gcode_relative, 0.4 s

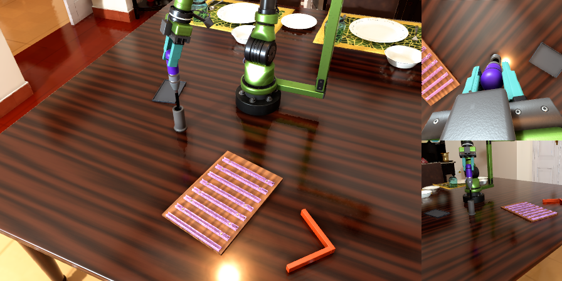R 249 -206 278, 26 -23 -94, -64 -76 1, 35. Camera 1064 321 819, -66 -33 -68, -41 91 -4

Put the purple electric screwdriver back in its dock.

G91 G1 X-1.5 Y-1.6 Z-46.7 A0.1 B-0.1 C0.5 S0.0
